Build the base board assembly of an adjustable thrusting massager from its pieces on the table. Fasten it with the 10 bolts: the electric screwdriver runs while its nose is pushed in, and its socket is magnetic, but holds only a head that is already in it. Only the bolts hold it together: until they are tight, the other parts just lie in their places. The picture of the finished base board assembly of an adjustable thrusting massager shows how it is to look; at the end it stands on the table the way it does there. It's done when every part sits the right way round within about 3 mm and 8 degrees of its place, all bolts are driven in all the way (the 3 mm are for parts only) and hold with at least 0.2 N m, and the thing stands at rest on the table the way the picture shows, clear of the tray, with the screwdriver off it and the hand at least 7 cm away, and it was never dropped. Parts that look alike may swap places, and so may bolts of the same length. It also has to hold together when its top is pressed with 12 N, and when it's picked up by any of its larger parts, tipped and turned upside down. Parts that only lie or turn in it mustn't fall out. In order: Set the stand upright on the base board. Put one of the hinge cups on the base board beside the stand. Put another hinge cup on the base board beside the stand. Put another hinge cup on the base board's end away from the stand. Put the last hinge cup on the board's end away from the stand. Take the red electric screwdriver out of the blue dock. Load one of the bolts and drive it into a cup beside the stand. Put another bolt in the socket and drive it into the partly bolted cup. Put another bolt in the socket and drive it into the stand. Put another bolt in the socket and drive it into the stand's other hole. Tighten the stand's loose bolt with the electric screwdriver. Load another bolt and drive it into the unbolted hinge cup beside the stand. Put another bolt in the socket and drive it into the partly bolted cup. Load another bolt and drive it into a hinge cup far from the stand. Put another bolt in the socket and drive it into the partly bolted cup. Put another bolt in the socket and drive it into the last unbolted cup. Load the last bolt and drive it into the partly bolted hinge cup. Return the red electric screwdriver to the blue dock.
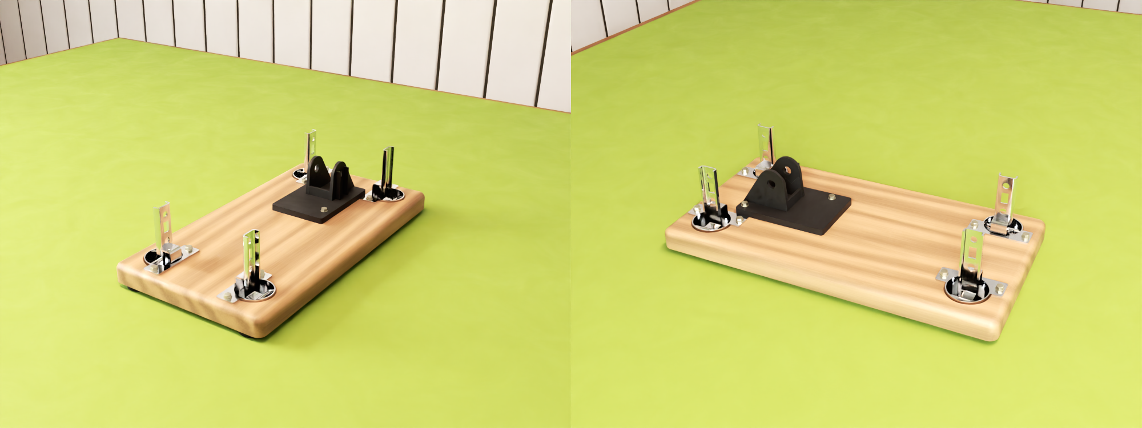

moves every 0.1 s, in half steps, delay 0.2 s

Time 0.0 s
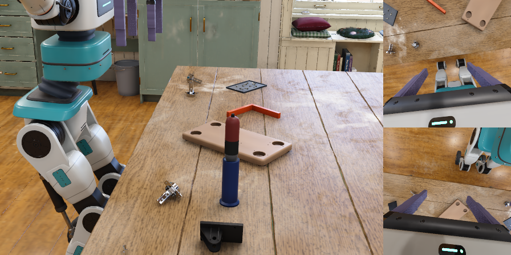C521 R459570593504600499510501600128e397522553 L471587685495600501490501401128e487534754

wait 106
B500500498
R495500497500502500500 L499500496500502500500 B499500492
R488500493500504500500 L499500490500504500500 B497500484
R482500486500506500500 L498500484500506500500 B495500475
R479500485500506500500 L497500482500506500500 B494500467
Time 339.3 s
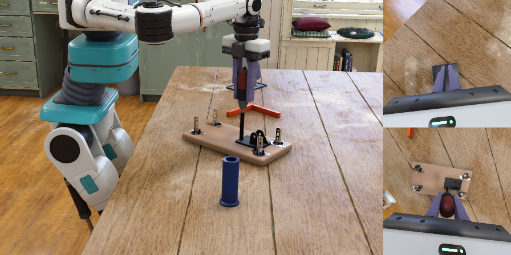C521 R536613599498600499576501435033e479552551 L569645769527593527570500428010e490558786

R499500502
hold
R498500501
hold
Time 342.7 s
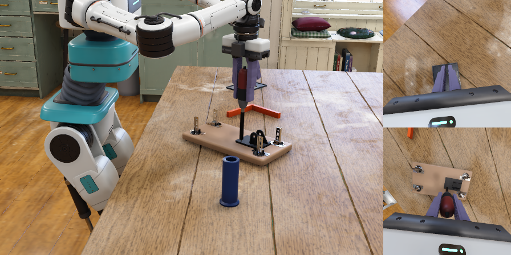C521 R536613599498600499576501435033e480561553 L569645769527593526570500428010e490557786

L500500500
R502502499
hold
R502502501
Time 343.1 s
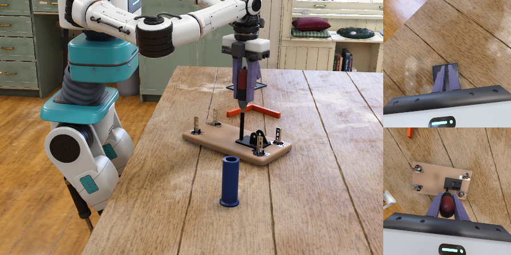C521 R536613598498600499576501435033e479561552 L569645769527593527570500428010e490557786

R501502502
R499500502
R498500501
R498500499
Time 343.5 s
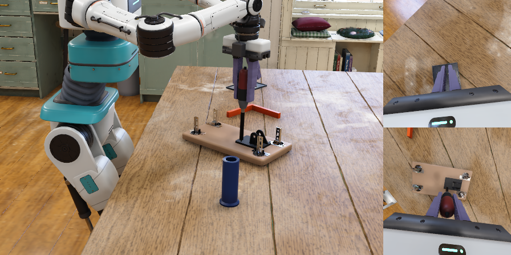C521 R536613599498600499576501435033e480561553 L569645769527593526570500428010e490557786

hold
R499500496
R501500496
R503500497
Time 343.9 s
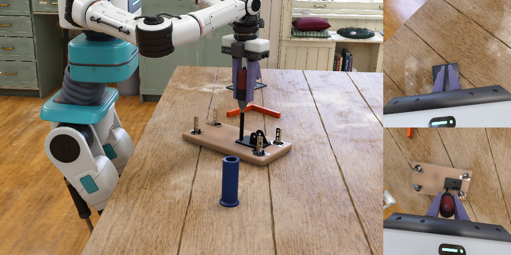C521 R536613599499600499576500435033e479561552 L569646769527593526570500428010e490557786

hold
R502500501
hold
R501498502
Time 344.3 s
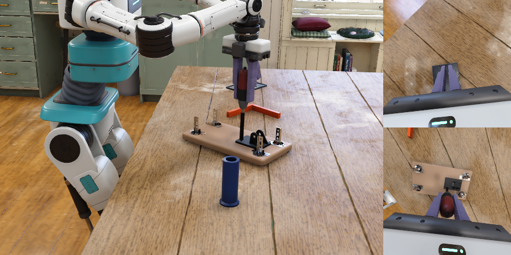C521 R536613598498600500576501435033e479561552 L569645769527593526570500428010e490557786

hold
R500500500
R499500498
hold
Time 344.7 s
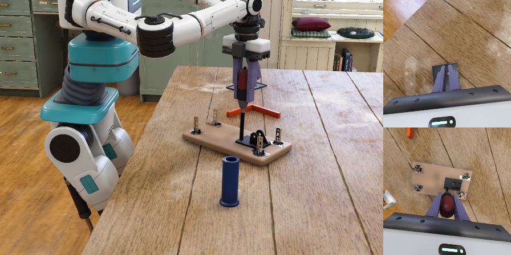C521 R536613599498600499576501435033e480561553 L569645769527593527570500428010e490557786

hold
hold
hold
Re501518504
hold
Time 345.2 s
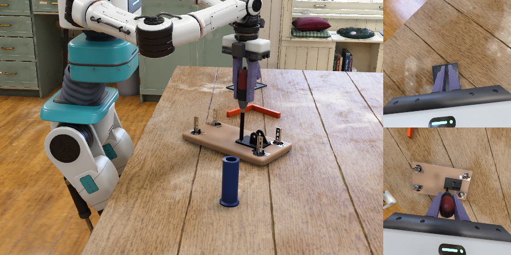C521 R536613599498600500576501435033e479561552 L569645769527593526570500428010e490557786

hold
R498504501
R498510501
R498512501
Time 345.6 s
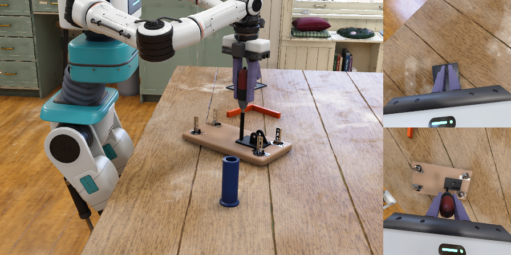C521 R536613598498600500576501435033e480563553 L569645769527593526570500428010e490558786

R500512500
hold
R500510500
hold
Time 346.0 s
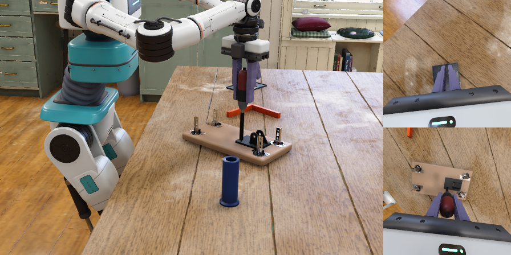C521 R536613599499600499576501435033e479563553 L569645769527593526570500428010e490558786

hold
hold
hold
hold
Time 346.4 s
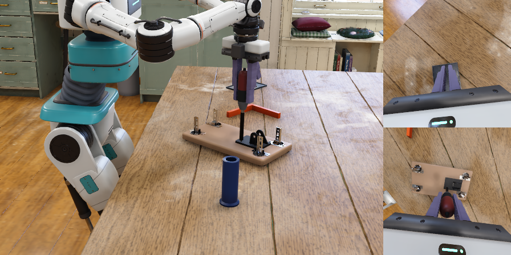C521 R536614599498600499576501435033e479563553 L569645769527593526570500428010e490558786

hold
hold
hold
hold
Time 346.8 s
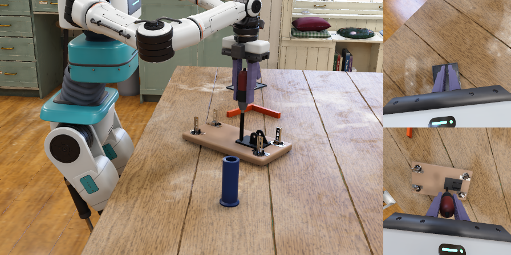C521 R536614599498600499576501435033e479563553 L569645769527593526570500428010e490558786

hold
hold
hold
hold
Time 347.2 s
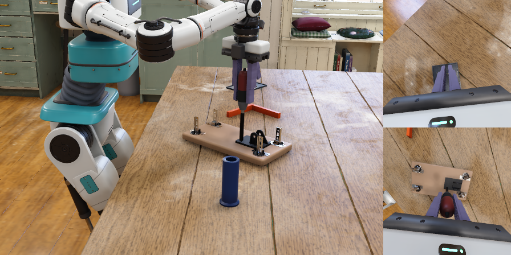C521 R536614599498600499576501435033e479564553 L569645769527593526570500428010e490558786

hold
hold
hold
hold
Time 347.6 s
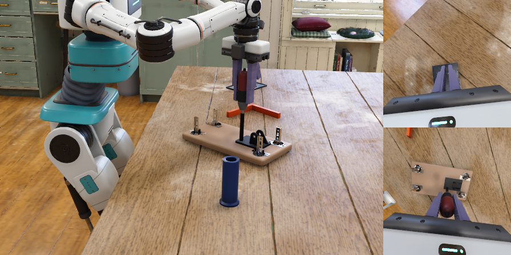C521 R536614599498600499576501435033e479564553 L569645769527593526570500428010e490558786

hold
hold
hold
hold
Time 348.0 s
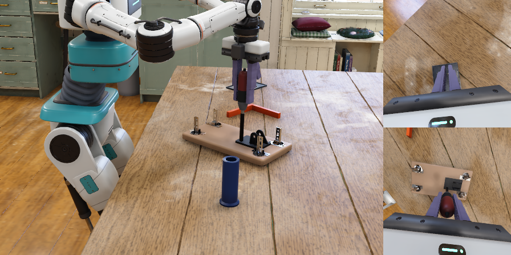C521 R536614599498600499576501435033e479564553 L569645769527593526570500428010e490558786

hold
hold
hold
hold
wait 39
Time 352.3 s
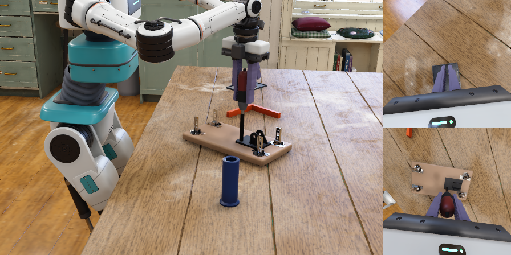C521 R536614599498600499576501435033e479564553 L569645769527593526570500428010e490558786

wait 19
R500492500
R499450498
R499422498e506450498
R499444502
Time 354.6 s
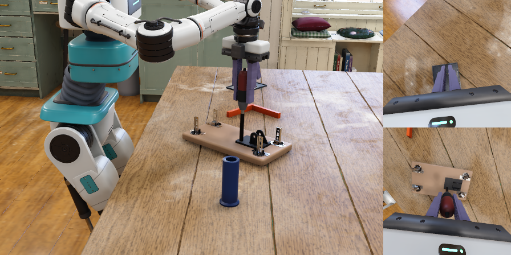C521 R536613599498600499576501435033e480563553 L569645769527593526570500428010e490558786

hold
hold
hold
hold
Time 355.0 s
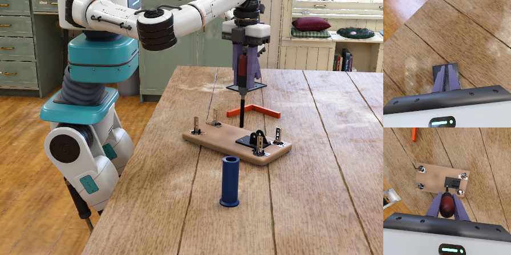C521 R536603599498600499576501435033e481557553 L569645769527593527570500428010e490558786

R500498500
hold
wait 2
R500492500e499490498 L498500499498492499500
R500482500 L497498497493480496500
